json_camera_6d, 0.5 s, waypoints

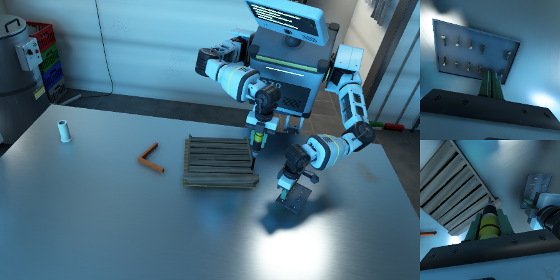R 186 11 1208, -7 78 62, 93 28 -24, 32. L 295 220 1234, -7 78 62, -59 47 -66, 2. Base. Camera 937, 7 -78 -63
{"right": {"position": [0.186, 0.011, 1.208], "rotation": [0.359, -0.563, 0.744, 0.930, 0.279, -0.239], "gripper": 0.032}, "left": {"position": [0.295, 0.220, 1.234], "rotation": [0.806, 0.414, -0.423, -0.588, 0.472, -0.657], "gripper": 0.002}, "base": [0.000, 0.000, 0.000]}

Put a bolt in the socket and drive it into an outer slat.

{"right": {"position": [0.186, 0.015, 1.204], "rotation": [0.359, -0.564, 0.744, 0.931, 0.277, -0.239], "gripper": 0.015}, "left": {"position": [0.295, 0.221, 1.235], "rotation": [0.807, 0.414, -0.421, -0.586, 0.473, -0.658], "gripper": 0.003}, "base": [0.000, 0.000, 0.000]}
